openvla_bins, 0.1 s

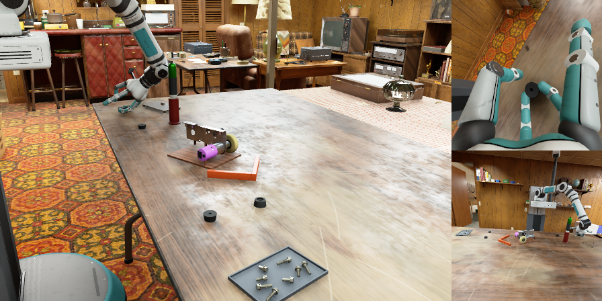R -458 -199 1688, -78 55 30, 62 76 20, 40, tips 0 -24 143, 101 -33 140, 20 21 145, -20 23 145, -100 -32 140. Base. Camera 437, 0 -94 -35

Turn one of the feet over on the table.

126 128 129 125 135 109 40 128 128 128 128 128 128 128 128 128 128 128 128 130 129 129 128 128 128
